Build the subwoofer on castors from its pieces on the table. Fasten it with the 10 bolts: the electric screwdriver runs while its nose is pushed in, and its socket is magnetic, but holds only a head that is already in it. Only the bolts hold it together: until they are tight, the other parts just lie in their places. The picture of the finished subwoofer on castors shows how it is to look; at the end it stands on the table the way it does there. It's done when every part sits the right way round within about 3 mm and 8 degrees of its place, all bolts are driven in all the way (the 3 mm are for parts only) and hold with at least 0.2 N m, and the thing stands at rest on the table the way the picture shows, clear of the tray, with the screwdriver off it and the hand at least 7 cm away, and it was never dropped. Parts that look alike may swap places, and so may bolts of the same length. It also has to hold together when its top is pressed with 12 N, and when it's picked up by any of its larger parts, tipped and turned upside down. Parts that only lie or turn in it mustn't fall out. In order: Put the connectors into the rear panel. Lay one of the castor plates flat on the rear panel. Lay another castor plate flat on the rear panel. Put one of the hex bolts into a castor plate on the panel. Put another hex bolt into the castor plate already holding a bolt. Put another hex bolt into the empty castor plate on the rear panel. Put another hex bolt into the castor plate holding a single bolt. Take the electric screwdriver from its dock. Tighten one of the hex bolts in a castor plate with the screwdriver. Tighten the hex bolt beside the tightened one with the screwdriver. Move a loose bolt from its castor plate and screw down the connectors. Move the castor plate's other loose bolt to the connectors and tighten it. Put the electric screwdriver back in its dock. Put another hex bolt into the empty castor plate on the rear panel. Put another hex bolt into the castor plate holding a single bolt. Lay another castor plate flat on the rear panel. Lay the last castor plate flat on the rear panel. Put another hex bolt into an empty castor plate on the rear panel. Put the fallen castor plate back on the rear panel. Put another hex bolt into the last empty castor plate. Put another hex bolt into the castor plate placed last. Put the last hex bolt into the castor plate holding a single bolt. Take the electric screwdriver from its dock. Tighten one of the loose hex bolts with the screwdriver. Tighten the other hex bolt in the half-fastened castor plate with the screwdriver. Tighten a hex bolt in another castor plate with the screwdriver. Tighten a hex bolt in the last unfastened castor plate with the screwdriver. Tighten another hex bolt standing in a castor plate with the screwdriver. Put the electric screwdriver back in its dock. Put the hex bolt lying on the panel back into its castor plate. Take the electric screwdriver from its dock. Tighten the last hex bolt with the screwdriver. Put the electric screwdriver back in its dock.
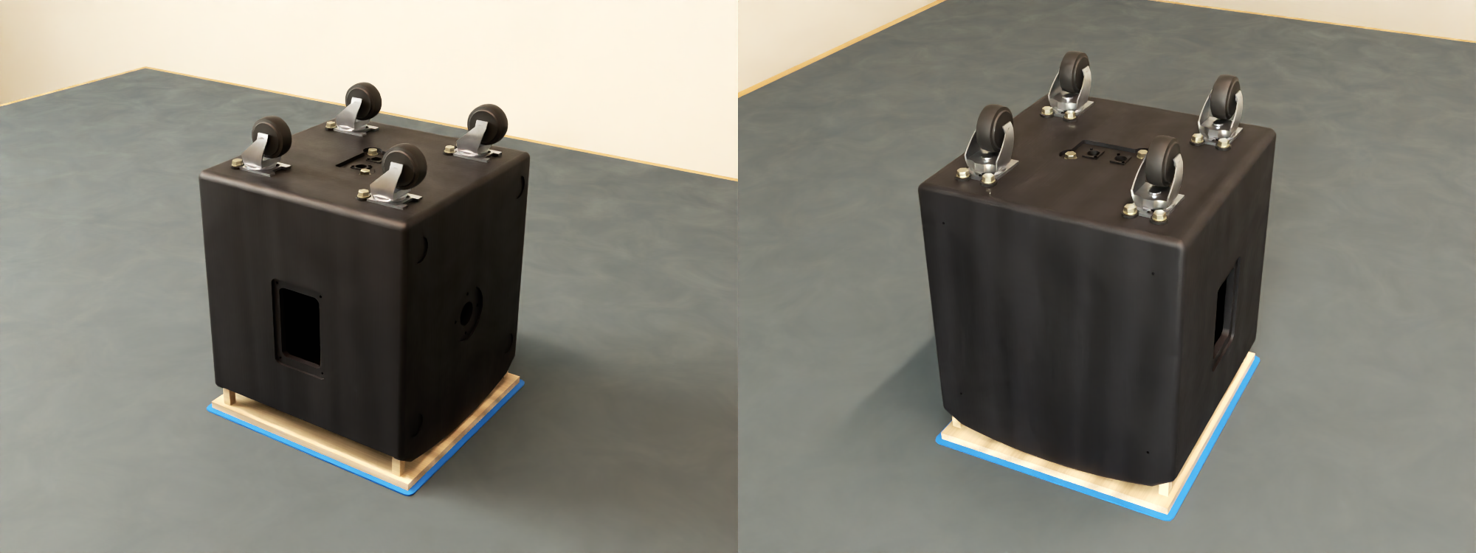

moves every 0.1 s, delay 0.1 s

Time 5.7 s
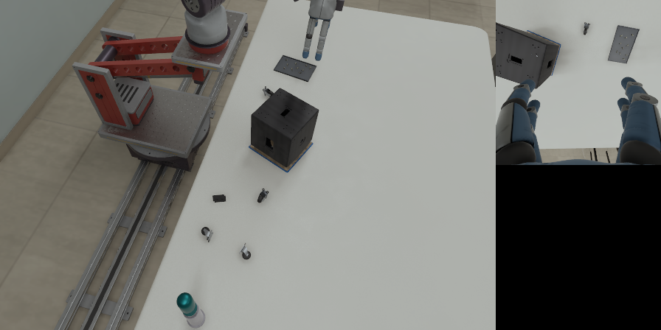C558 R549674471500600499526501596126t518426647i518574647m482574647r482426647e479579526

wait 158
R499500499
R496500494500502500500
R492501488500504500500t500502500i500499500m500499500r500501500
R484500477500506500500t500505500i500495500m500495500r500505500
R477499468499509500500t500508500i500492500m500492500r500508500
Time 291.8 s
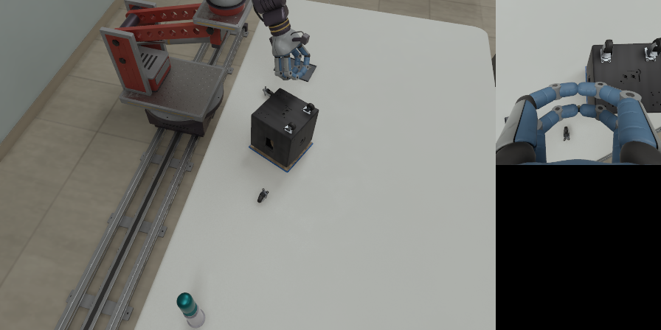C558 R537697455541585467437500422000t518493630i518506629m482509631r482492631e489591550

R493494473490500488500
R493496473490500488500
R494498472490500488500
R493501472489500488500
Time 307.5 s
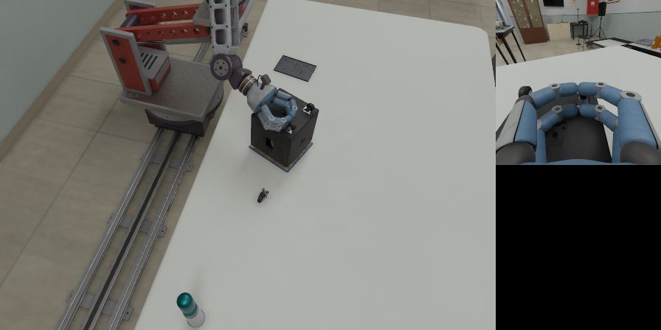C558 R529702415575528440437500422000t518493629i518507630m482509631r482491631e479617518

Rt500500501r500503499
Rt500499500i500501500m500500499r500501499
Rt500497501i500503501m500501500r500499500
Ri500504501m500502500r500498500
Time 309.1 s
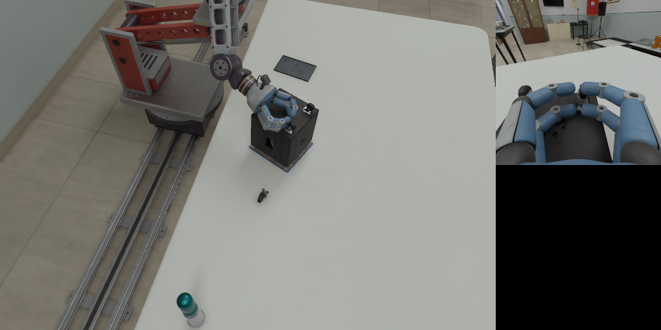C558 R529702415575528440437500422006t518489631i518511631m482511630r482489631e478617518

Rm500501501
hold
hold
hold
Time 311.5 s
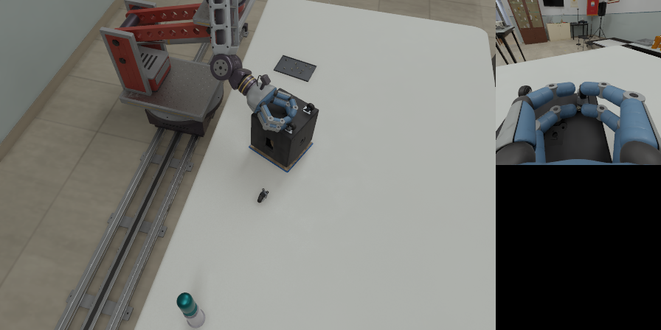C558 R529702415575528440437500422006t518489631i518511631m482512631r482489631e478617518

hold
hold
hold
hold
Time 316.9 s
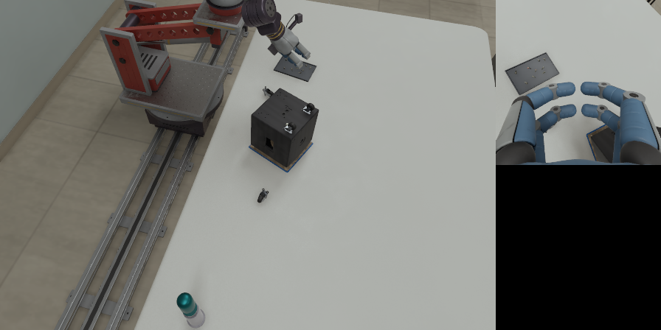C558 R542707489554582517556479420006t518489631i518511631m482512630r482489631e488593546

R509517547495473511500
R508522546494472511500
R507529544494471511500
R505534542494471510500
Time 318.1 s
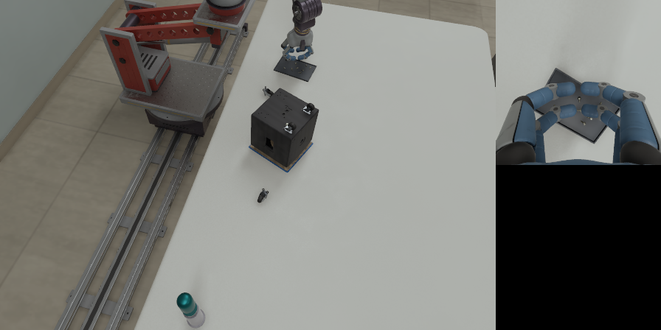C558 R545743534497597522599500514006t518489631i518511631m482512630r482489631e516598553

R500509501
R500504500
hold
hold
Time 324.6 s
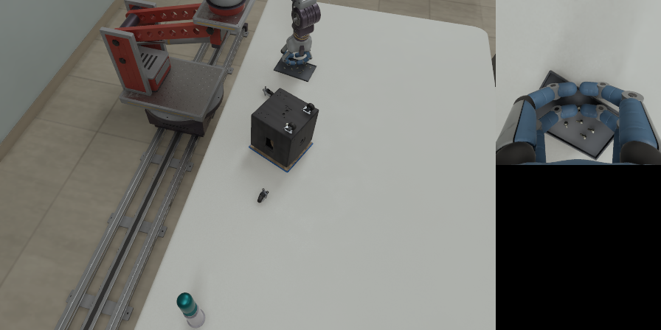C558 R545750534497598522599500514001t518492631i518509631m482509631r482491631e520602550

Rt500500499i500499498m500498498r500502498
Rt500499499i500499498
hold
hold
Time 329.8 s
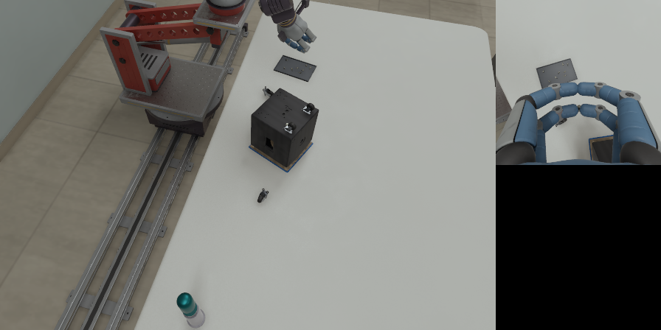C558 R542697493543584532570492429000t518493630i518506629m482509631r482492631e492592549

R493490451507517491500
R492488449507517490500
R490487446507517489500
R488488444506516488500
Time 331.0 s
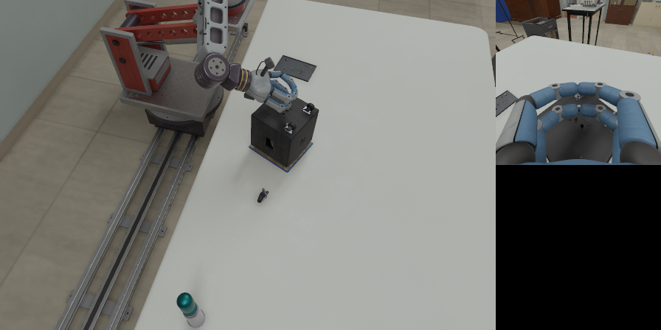C558 R531691428591541510511498401000t518493630i518506629m482509631r482492631e474628511

R492516465502507489500
R494512476501504493500
R496506486500503496500
hold
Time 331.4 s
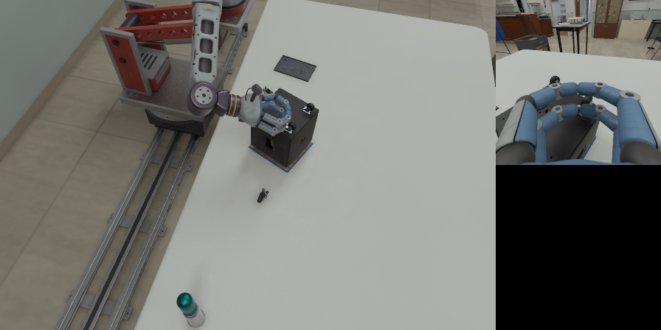C558 R528697414596529503504500400000t518493630i518506629m482509631r482492631e471647502

R500501499
hold
hold
hold
hold
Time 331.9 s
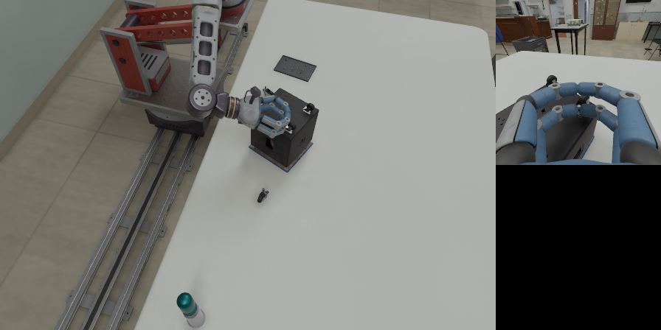C558 R527697414596528502502500400000t518493630i518506629m482509631r482492631e470648501

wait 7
Ri500498499
R500503500t500501499m500496498r500504498
R500506499i500499499
R501508499t500500499m500497498r500503498
R501507499t500501500i500499500
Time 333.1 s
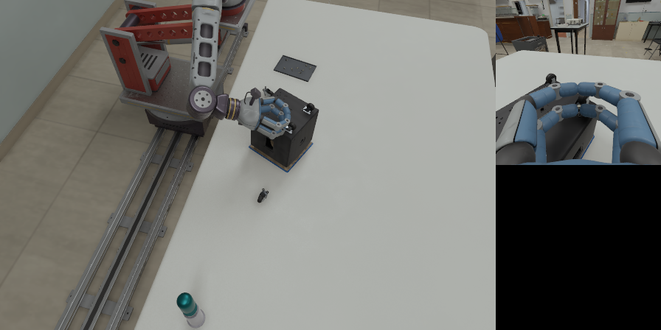C558 R527699413596528502502500400000t518493630i518506629m482509631r482492631e470649501

R500505500t500500501i500499500m500497499
R500504500t500500501r500503499
Rt500500499
hold
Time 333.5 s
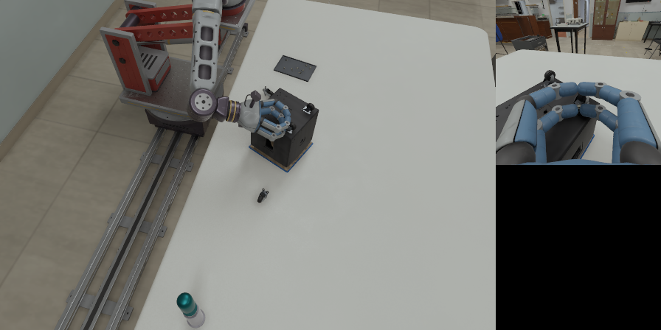C558 R528701413596528502502500400000t518492630i518507630m482509631r482492631e470650501

Rt500500499i500499499
Rr500502498
hold
hold
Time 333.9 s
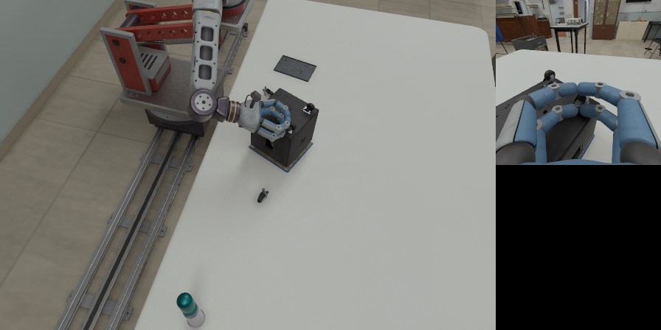C558 R528701413596528502502500400000t518492630i518506630m482509631r482492631e470651501

Rm500498499
hold
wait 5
R499501500
R499502500
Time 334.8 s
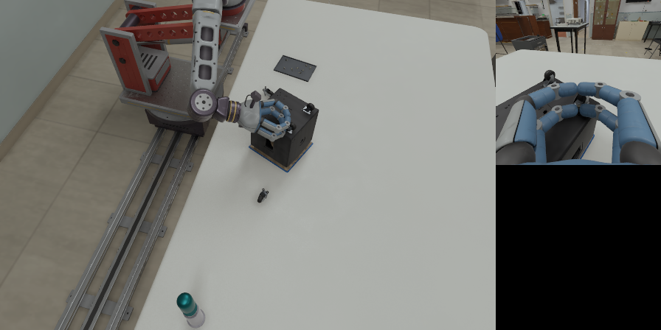C558 R528701413596528502502500400000t518492630i518506630m482509631r482491631e470651501

R499502500
R501502500
R501502500
hold
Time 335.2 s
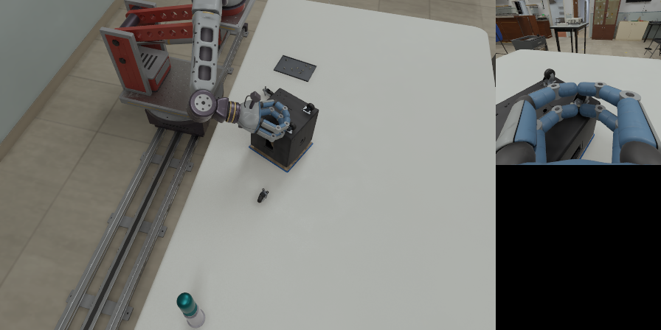C558 R527702413596528502502500400000t518492630i518506630m482509631r482491631e470651500

hold
hold
hold
hold
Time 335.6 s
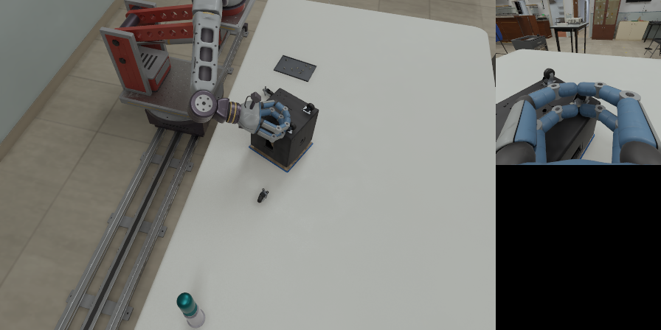C558 R528702413596528502502500400000t518492630i518506629m482509631r482492630e470651500

hold
hold
hold
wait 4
R500501500
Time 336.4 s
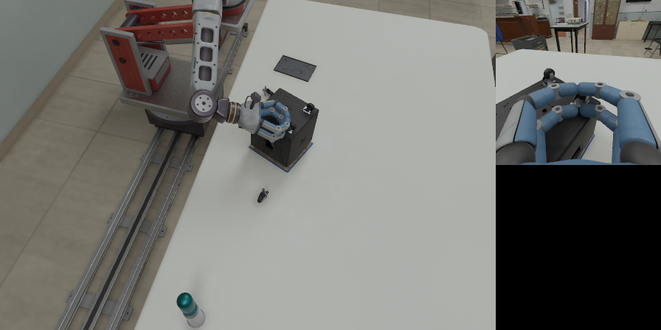C558 R528702413596528502502500400000t518492630i518506629m482509631r482492630e470651500

hold
hold
hold
hold
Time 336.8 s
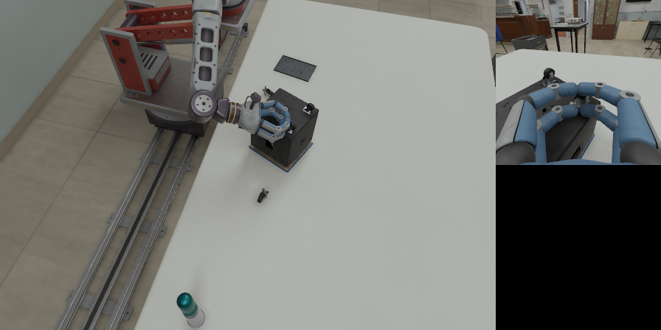C558 R528702413596528502502500400000t518492630i518506629m482509631r482492630e470651500

hold
hold
hold
hold
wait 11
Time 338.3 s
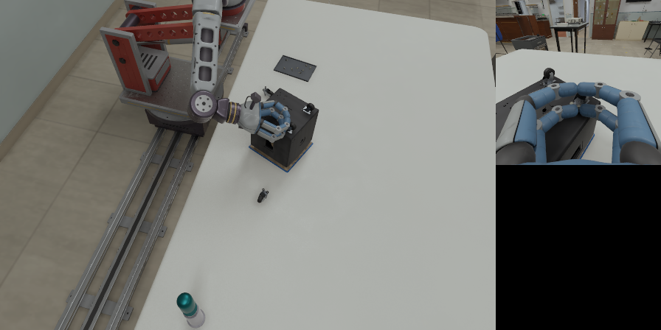C558 R528702413596528502502500400000t518492630i518506629m482509631r482492630e470651500

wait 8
R499500500
hold
hold
Rt500499501i500502501m500499499r500501500
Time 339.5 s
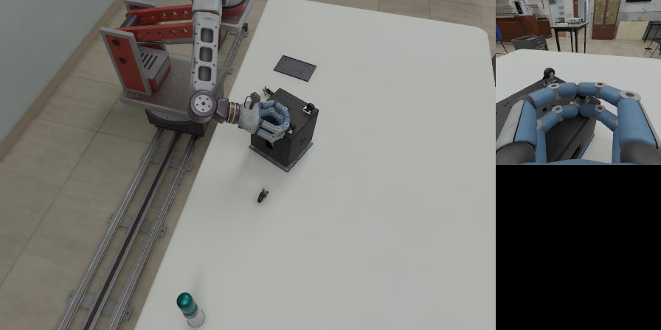C558 R527702413596528502502500400000t518492630i518506629m482509631r482492630e470651500

Rt500498501i500504501m500501499r500499500
Rt500497501i500505502m500502500r500497501
Ri500504501
hold
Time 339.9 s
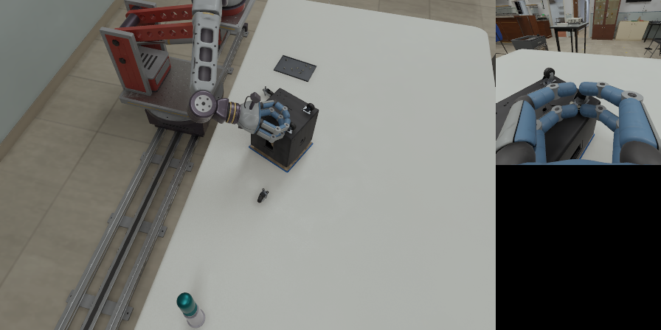C558 R527702413596528502502500400004t518490631i518510630m482510630r482491630e470651500

Rr500499500
hold
hold
hold
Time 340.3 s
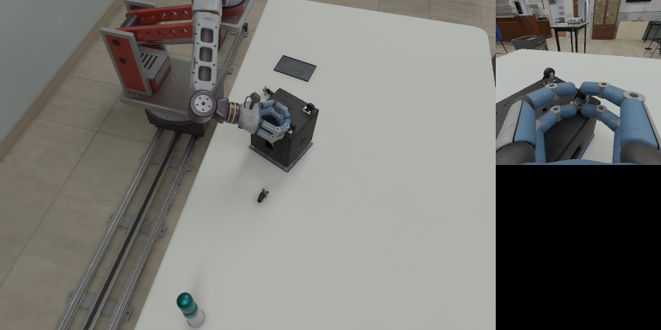C558 R527702413596528502502500400006t518489631i518511631m482511631r482489631e470651500

hold
hold
hold
hold
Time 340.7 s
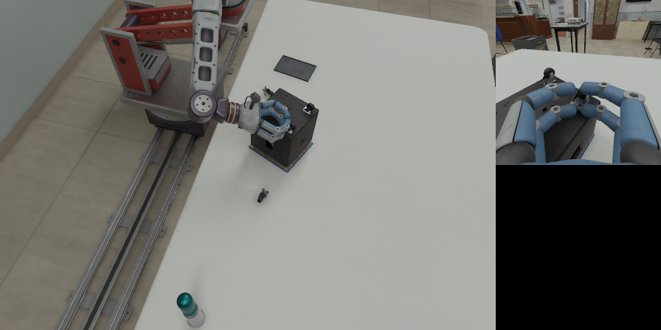C558 R527702413596528502502500400006t518489631i518511631m482511631r482489631e470651500

hold
hold
hold
hold
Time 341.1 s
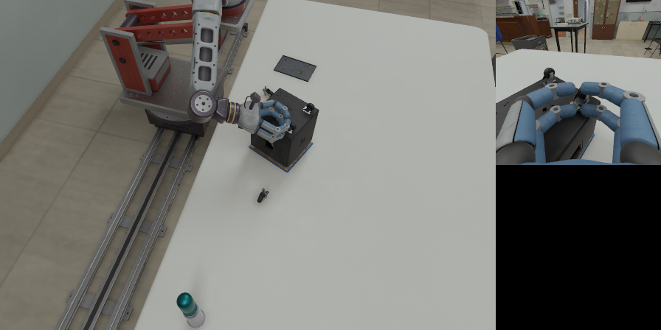C558 R527702413596528502502500400006t518489631i518511631m482511631r482489631e470651500

hold
hold
hold
hold
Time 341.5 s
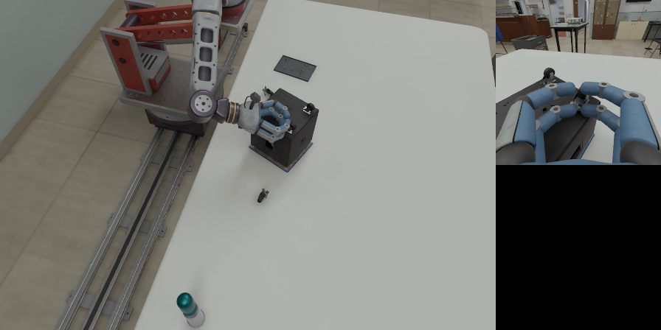C558 R527702413596528502502500400006t518489631i518511631m482511631r482489631e470651500

hold
hold
hold
hold
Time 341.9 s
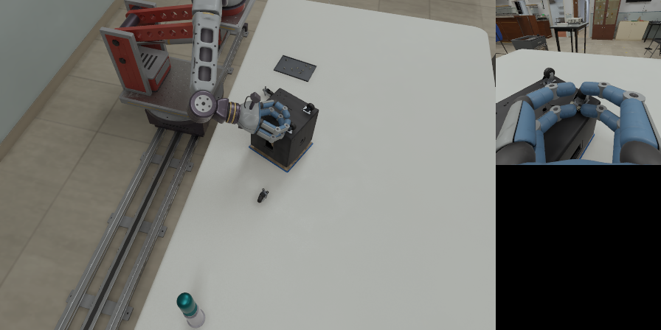C558 R527702413596528502502500400006t518489631i518511631m482511631r482489631e470651500

hold
hold
hold
hold
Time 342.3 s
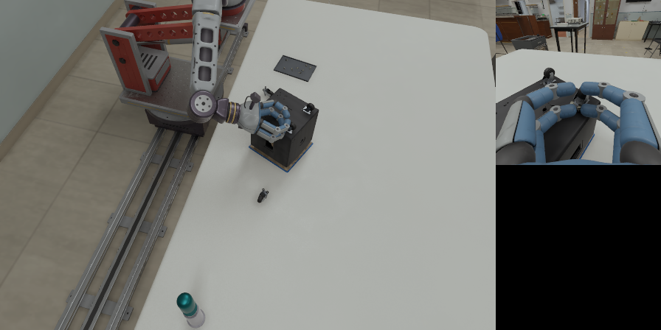C558 R527702413596528502502500400006t518489631i518511631m482511631r482489631e470651500

hold
hold
hold
hold
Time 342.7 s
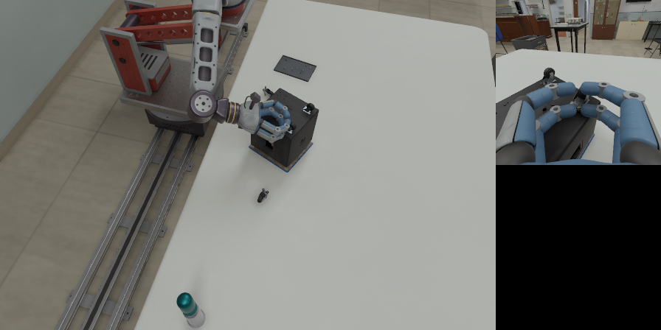C558 R527702413596528502502500400006t518489631i518511631m482511631r482489631e470651500

hold
hold
hold
hold
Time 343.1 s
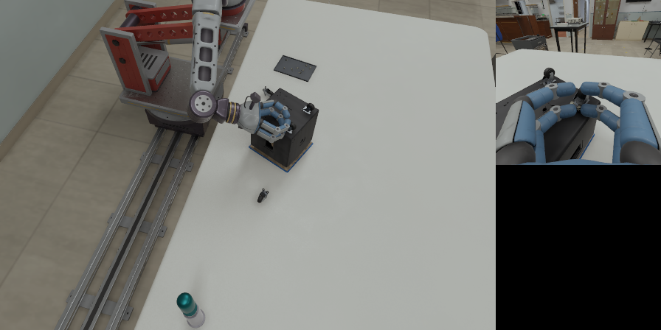C558 R527702413596528502502500400006t518489631i518511631m482511631r482489631e470651500

hold
hold
hold
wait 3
R500497500
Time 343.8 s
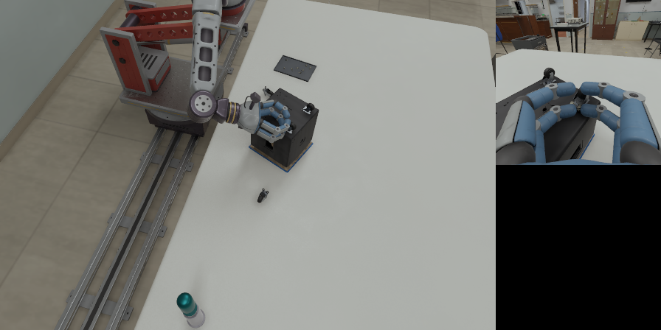C558 R527702413596528502502500400006t518489631i518511631m482511631r482489631e470651500

R500493501
R501488505498498501500
R503485511497496504500m500501500
R505484520494494508500
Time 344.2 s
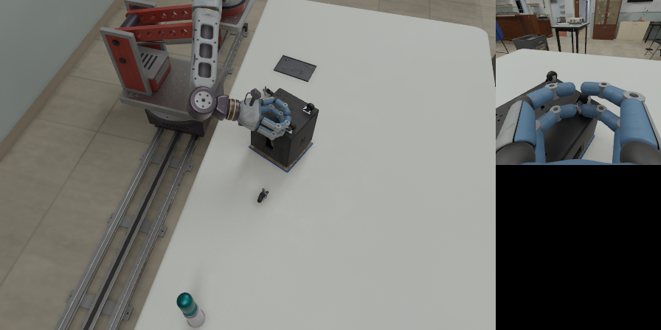C558 R528699415596529503504498400006t518489631i518511631m482511631r482489631e470649501

R505486528491491511500
R505488535489487513500
R505491538488485515500
R506492541487483515500
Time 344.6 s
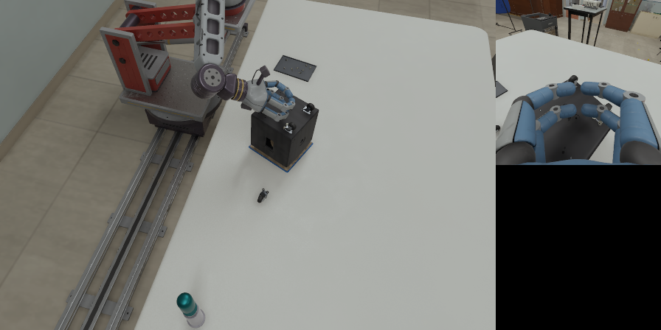C558 R529694427589545511519487403006t518489631i518511631m482511631r482489631e473634507

R505493541486481515500
R505496542486479514500
R505498543486478513500
R504503542487477512500
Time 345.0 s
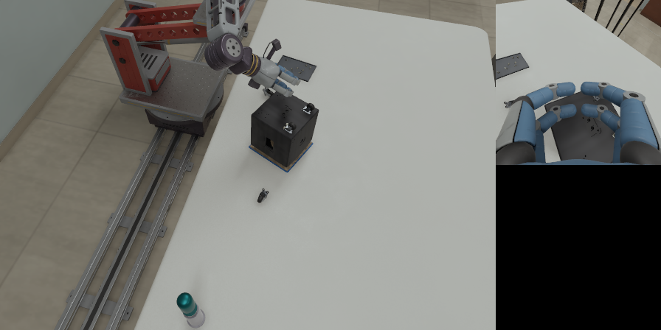C558 R531692445573565522548474416006t518489631i518511631m482511631r482489631e478618517

R503506542487476512500
R504509541487475511500
R504509540487473510500
R504510540488472509500
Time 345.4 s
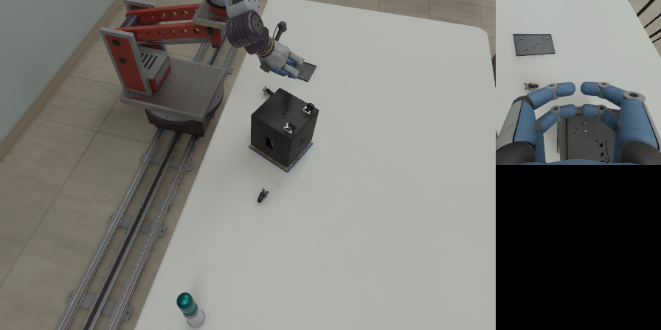C558 R531695463553580529577470444006t518489631i518511631m482511631r482489631e484607528

R502508542488471509500
R501508542489470508500
R500508540489469507500
R500510539490468506500
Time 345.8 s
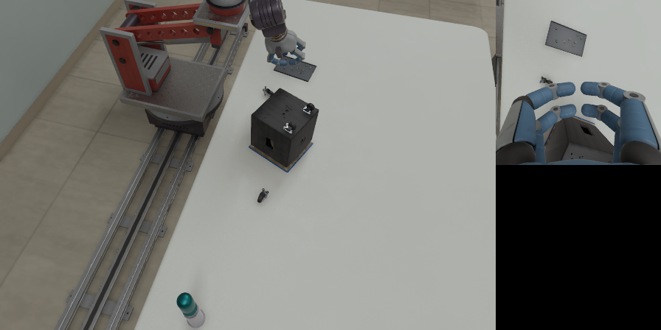C558 R531700480530590532595473487006t518489631i518511631m482511631r482489631e490599538

R500510538491468506500
R501510538492467506500
R500507538492466505500
R500508536493465504500
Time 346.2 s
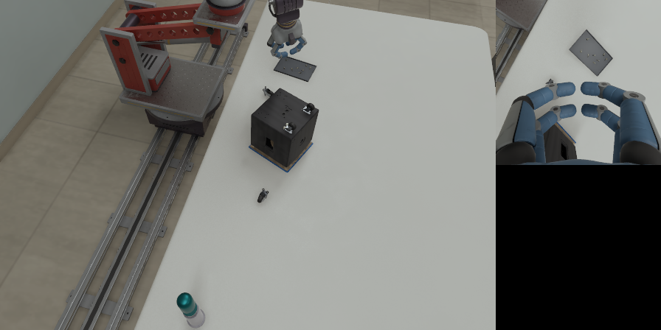C558 R530704496508596528592482535006t518489631i518511631m482511631r482489631e495593549

R500510534494464503500
R501515531495464503500
R501519528495464503500
R501524524496463503500
